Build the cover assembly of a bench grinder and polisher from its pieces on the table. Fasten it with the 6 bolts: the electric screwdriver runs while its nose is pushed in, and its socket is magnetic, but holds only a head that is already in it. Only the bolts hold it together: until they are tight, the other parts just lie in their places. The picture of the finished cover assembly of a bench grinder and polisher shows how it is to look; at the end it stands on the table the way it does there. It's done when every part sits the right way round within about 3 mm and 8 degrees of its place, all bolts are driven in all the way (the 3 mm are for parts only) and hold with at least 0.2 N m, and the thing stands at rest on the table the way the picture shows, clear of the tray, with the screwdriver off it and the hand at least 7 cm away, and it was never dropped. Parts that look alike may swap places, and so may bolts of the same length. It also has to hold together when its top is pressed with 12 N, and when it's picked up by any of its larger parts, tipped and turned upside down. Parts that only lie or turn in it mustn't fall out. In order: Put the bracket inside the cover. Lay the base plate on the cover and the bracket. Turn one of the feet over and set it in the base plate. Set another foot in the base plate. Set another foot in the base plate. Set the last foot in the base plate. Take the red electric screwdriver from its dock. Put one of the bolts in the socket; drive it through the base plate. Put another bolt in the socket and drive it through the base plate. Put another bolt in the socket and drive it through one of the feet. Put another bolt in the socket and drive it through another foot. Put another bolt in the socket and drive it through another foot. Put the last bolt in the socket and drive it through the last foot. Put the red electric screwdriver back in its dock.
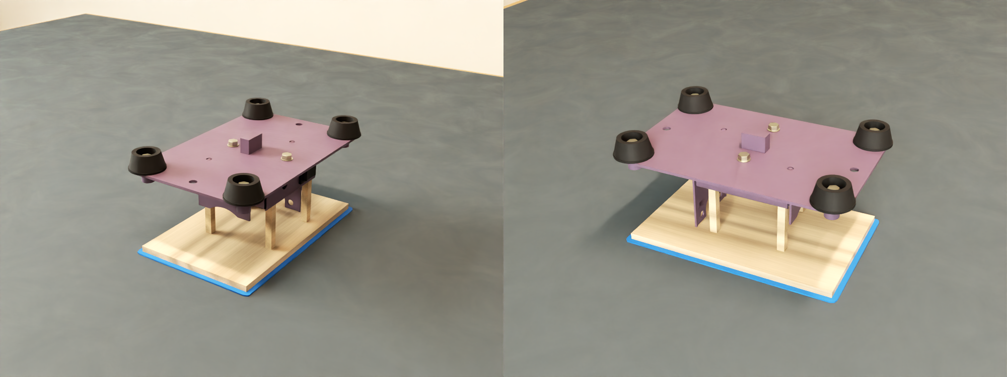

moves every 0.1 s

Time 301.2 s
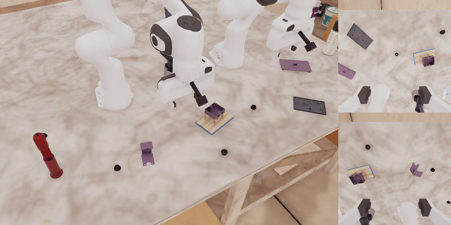C545 R516664429500600499413500450080e439573512 L616653489500600500413500451080e587573602

hold
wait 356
R497504499501501501500
R493509498503502501496
R486518495507503502500
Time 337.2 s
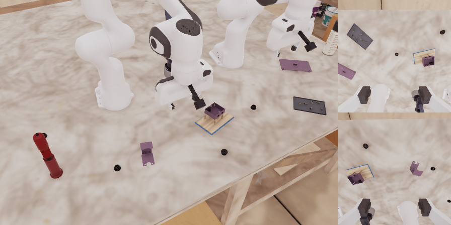C545 R514667428499600503412500452078e440573511 L616653489500600500413500451080e587573602

R480525492510505503493
R474534490513507505500
R470539488515508505496
R468541488516508505500
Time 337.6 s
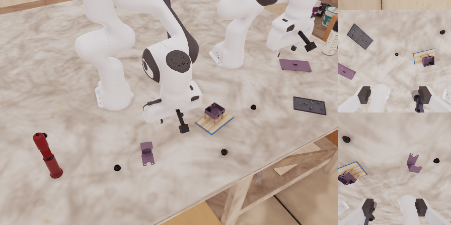C545 R502682423493597523408503462069e445574500 L616653489500600500413500451080e587573603

R468540487515508506497
R468538487515508506500
R467537488515508506500
R471534489513507505500
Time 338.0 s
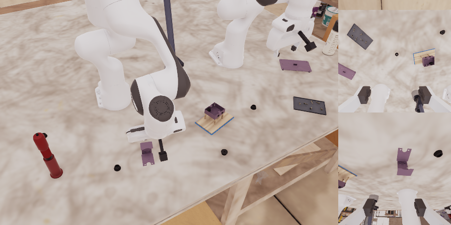C545 R488699418489588545404501474066e450580482 L616653489500600500413500451080e587573603

R477531490511506504500
R483522492508505503500
R490514496506503502500
R496506497
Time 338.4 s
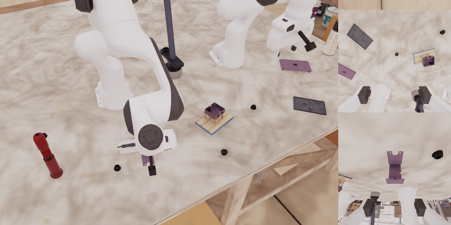C545 R482707415489582556402500480066e453586470 L616653489500600500413500451080e587573603

hold
hold
hold
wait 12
R500501501
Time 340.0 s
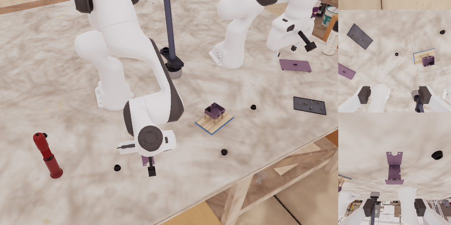C545 R482707415488582556402500479066e453586470 L616653489500600500413500451080e587573602

R500503502
R499505503
R499509506
R498513509
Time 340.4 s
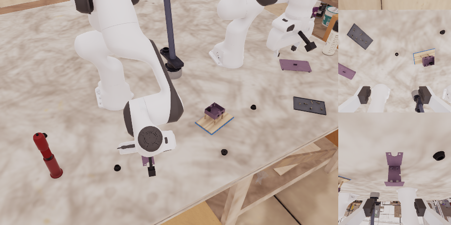C545 R481710416488582556402500479066e453587470 L616653489500600500413500451080e587573602

R498517512
R498517511
R498514510
R498511508
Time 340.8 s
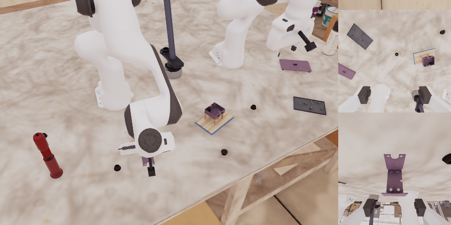C545 R481717421488582556402500479066e454588468 L616653489500600500413500451080e587573602

R499510507
R499509506
R499507505
R499506504
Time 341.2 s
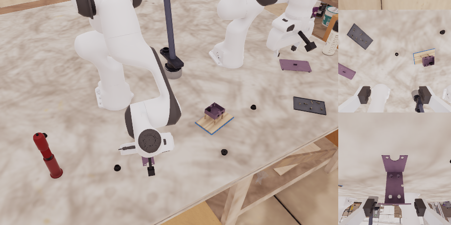C545 R480720423488582556402500479066e455588468 L616653489500600500413500451080e587573602

R499504503
hold
R500501500
R500501500500500500470
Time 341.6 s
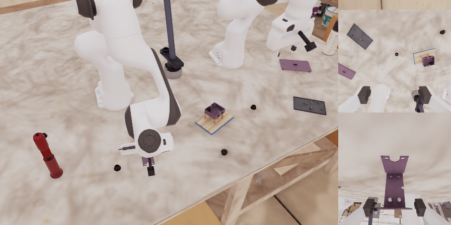C545 R480722424488582556402500479066e455588467 L616653489500600500413500451080e587573602

hold
hold
hold
hold
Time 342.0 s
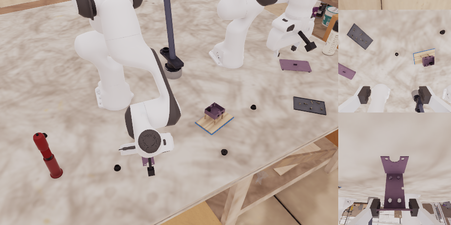C545 R480722424488582556402500479047e455589467 L616653489500600500413500451080e587573602

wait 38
R501499500
R503498501500502500500
R506497503501504499500
R510494507502507497500
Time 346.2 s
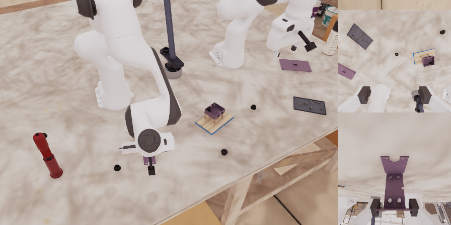C545 R482721425492582557401501484047e455588468 L616653489500600500413500451080e587573602

R515491510502510495500
R521489513503513494500
R524488515504515493500
R524488515504516492500
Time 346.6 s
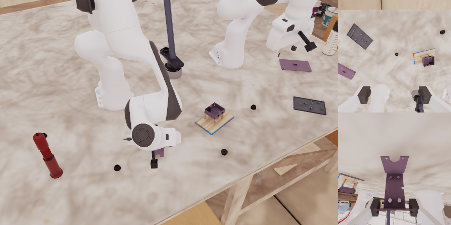C545 R491716432511579560401511504047e453585471 L616653489500600500413500451080e587573602

R524487514505516492500
R524487514506516493500
R524487513506515493500
R524487514507515493500
